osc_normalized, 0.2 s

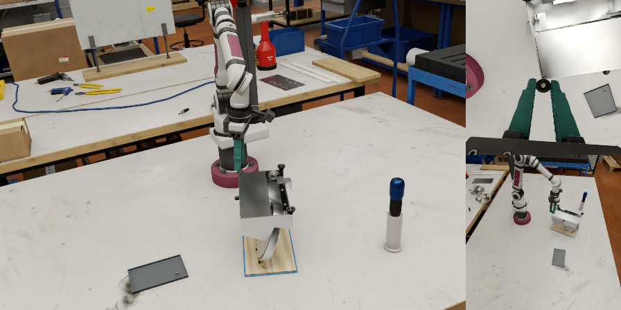R 293 -86 211, -6 -8 -99, 81 -59 0, 21. Camera 1382 -471 818, -85 29 -45, 37 92 -10

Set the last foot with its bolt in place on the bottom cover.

[0.000, 0.000, -0.007, 0.000, 0.000, 0.000, 1.00]
